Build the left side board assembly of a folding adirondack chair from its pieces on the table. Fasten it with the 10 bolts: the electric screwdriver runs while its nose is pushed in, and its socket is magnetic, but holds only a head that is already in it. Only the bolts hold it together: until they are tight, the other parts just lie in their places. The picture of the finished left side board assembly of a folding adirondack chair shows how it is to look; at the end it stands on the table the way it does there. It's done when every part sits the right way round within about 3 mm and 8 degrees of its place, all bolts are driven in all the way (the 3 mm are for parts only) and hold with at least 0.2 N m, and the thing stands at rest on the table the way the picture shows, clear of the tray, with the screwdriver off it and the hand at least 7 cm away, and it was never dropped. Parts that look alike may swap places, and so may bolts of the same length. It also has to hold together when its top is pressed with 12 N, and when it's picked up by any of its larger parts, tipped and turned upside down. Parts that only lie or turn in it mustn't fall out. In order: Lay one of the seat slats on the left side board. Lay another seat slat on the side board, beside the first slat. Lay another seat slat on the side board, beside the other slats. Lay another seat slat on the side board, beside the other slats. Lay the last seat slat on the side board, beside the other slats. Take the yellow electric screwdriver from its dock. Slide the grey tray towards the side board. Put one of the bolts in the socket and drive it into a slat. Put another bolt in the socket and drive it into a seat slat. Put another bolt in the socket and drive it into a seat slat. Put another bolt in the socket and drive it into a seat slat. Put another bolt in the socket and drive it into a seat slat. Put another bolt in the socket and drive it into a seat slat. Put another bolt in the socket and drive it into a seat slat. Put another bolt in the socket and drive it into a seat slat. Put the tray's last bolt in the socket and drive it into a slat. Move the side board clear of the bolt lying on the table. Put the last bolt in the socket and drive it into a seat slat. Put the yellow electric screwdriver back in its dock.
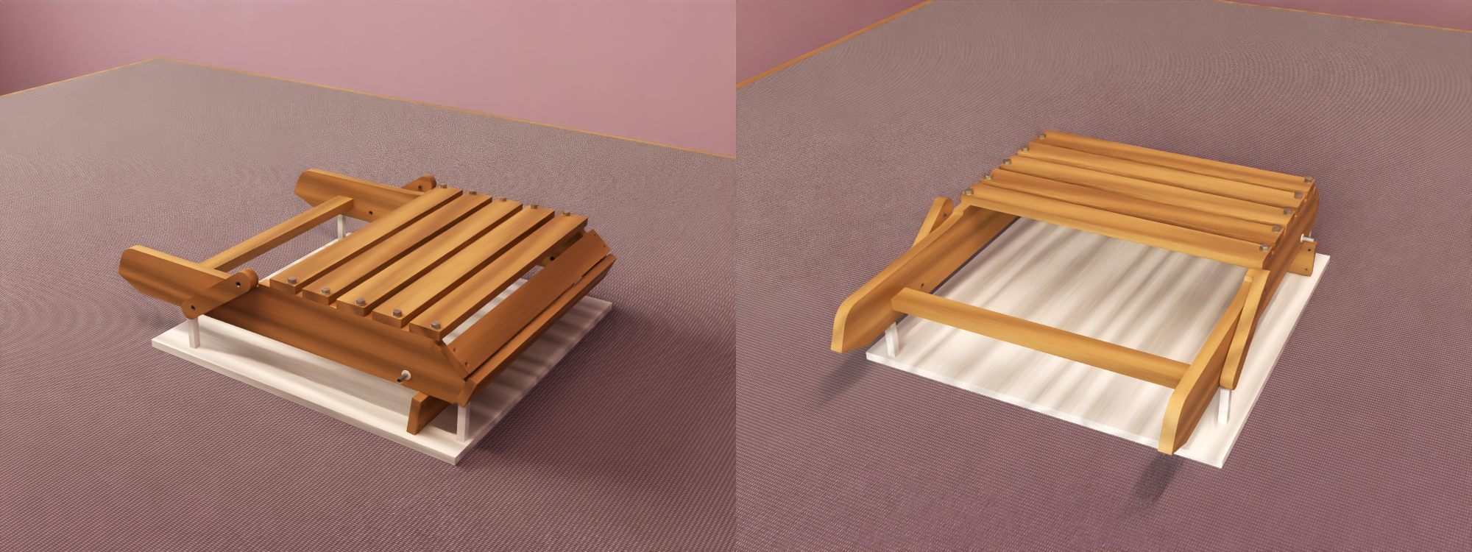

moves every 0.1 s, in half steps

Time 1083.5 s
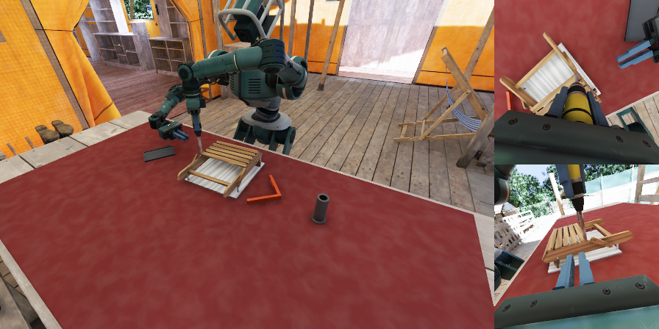C534 R431625482582516445444500417010e398604585 L452600459498600500482500598034e523532440

hold
hold
hold
hold
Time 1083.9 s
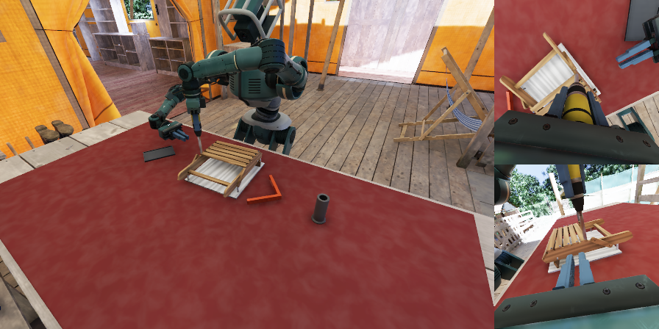C534 R431625482582516445444500417010e398604585 L452600459498600500482500598034e523532440

hold
hold
hold
hold
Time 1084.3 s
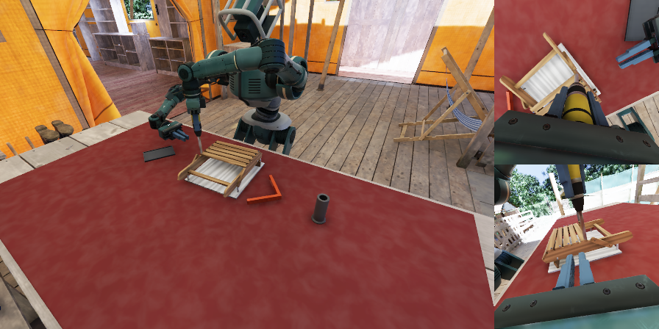C534 R431625482582516445444500417010e398604585 L452600459498600500482500598034e523532440

hold
hold
hold
hold
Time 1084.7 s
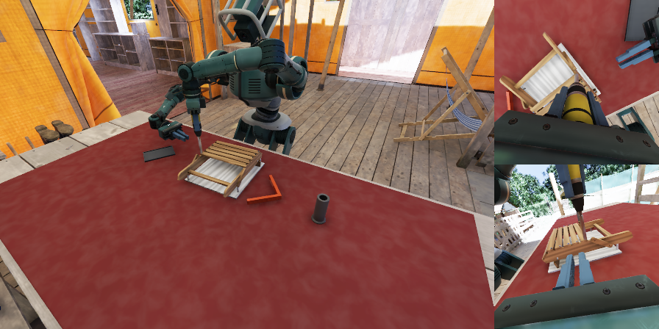C534 R431625482582516445444500417010e398604585 L452600459498600500482500598034e523532440

hold
hold
R503500500502500501497
R511498499502502504500
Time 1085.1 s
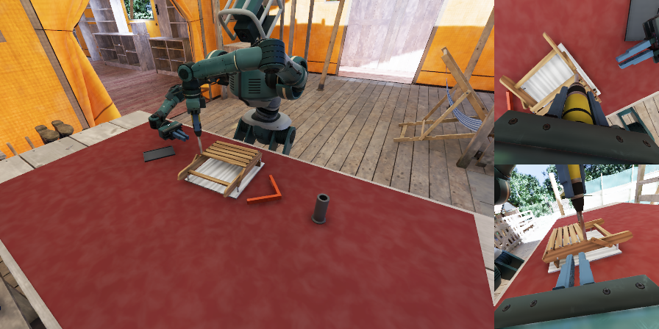C534 R431625482582517445444500417009e398604585 L452600459498600500482500598034e523532440

R528496498504502508500
R552496497510500513497 L498506499
R575494495514500520500 L498508499
R592492497518500526500
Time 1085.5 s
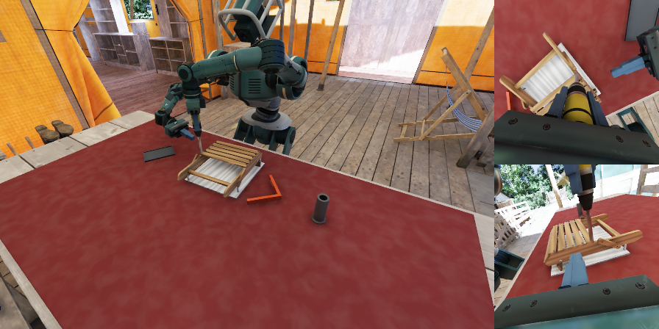C534 R442624481579528446444500417000e396601585 L451600459498600500482500598034e523532440

R598494496519500527500
R595498494516500524500
R583506489513502519500 L500508500
R563514485508502512500
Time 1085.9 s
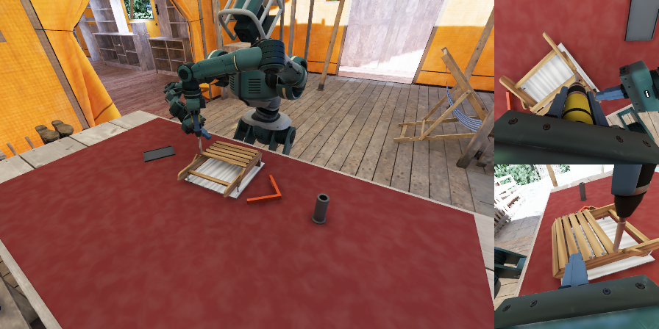C534 R461624480573547450443500418000e393598576 L451601459498600500482500598034e523533440

R543522484505500507500 L498508499
R524526487 L498508499
R513524490e503510484 L498510499
R507520495
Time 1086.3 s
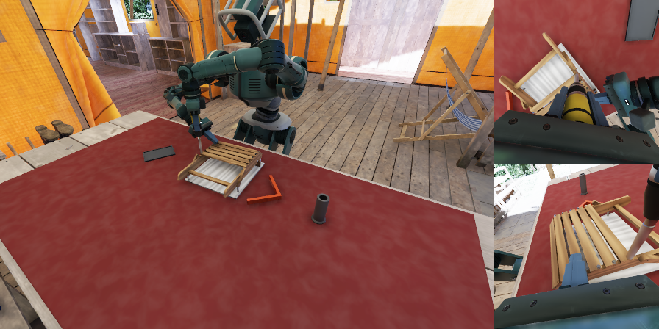C534 R468629477571551451443500418000e394602570 L451601459498600500482500598034e523533440

R501514498
R500512500
L498510499
hold
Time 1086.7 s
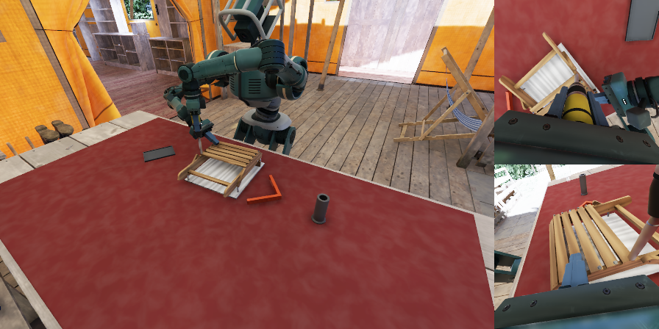C534 R468630476571550451443500418000e394602570 L451601459498600500482500598034e523533440

hold
hold
hold
hold
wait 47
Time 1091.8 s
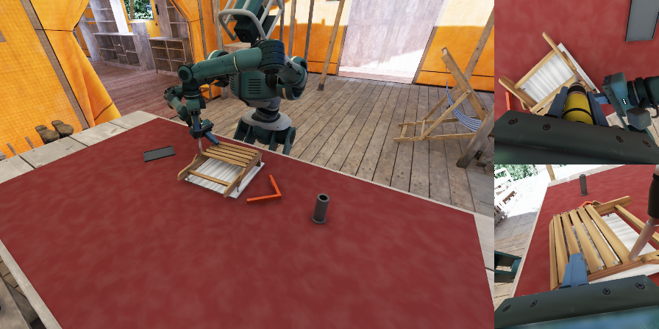C534 R468630476571549450443500418000e394602570 L451601459498600500482500598034e523533440

hold
hold
hold
hold
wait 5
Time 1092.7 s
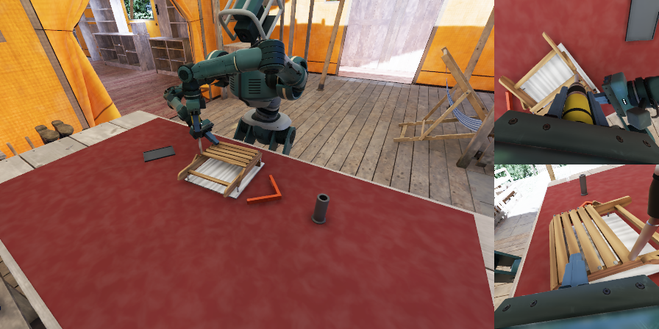C534 R468630476571549450443500418000e394602570 L451601459498600500482500598034e523533440

hold
hold
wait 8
L498506499
L498500499
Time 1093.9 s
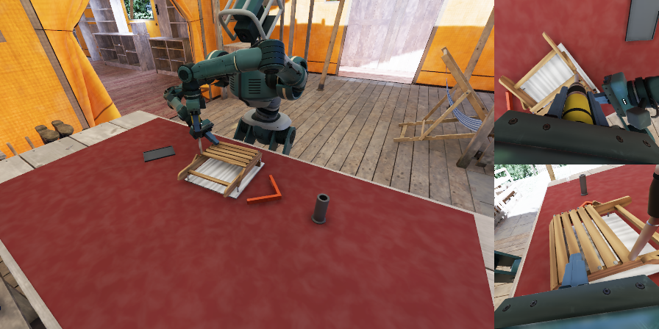C534 R468630476571549450443500418000e394602570 L451601459498600500482500598034e523533440

L498496499
L500496497e503492503
L500494497
L500488500
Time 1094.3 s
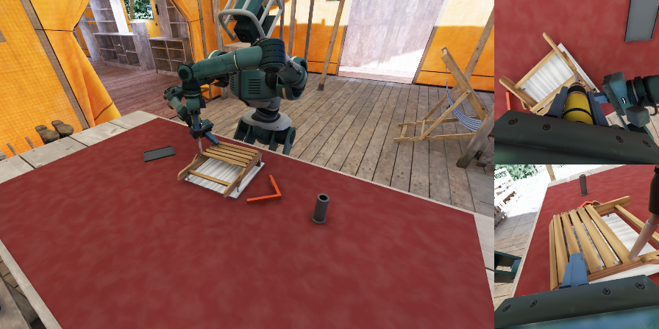C534 R468630476572549451443500418000e394602570 L452600459498600500482500598034e524532440

L500482500
L500480500
L507482495
R499506502 L517480486
